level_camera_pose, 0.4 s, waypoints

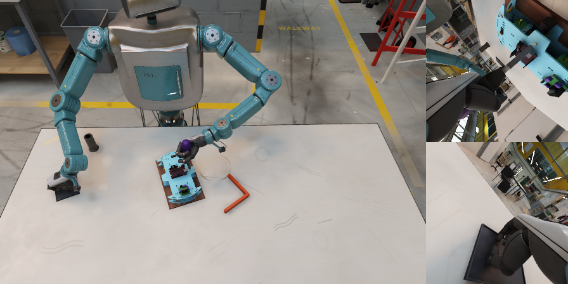R -657 1146 686, -9 99 9, -99 -8 -11, 4, tips 18 33 106, 18 61 108, 6 44 74. L -138 970 701, -43 16 -89, 88 -14 -45, 0, tips 36 -62 103, 20 -35 71, 5 -34 70. Base. Camera 1148, -1 77 64, 100 1 0
R336787421491599509401492489004t500500500i500500500m500500500 L465743425457516411588486455000t500500500i500500500m500500500 B500500500

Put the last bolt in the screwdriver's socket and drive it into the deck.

R336788421491599509401493489003t500501501 L465742425457516411588486455000t498497499i502488484m500490487
